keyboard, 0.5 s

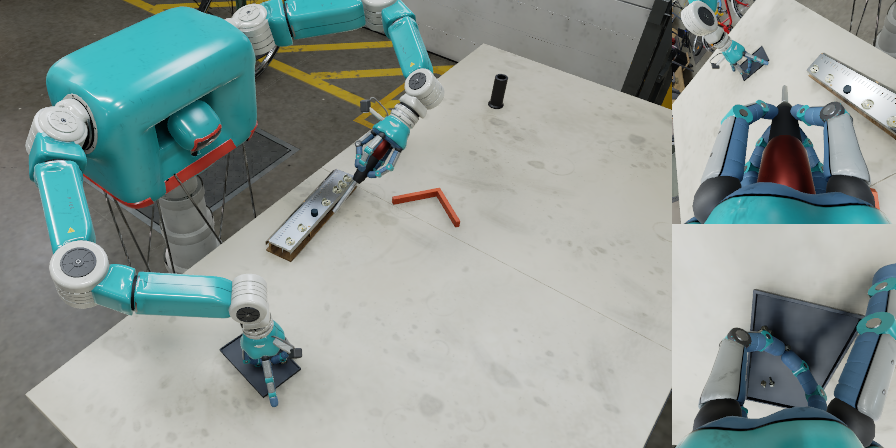R -128 1090 709, 12 99 2, -98 12 -16, 1, tips 0 -8 111, 96 0 108, 0 6 109, -96 0 109. L 68 869 1061, -59 62 -51, -73 -14 67, 22, tips 0 19 121, 18 0 122, 0 -17 121, -18 0 121. Base. Camera 1091, 0 70 71, 100 0 0

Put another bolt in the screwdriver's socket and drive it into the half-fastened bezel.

R> a3 s7 e16 j5 z10 thumb 0 0 1 middle 0 3 1 ring 0 0 -1 L> x15
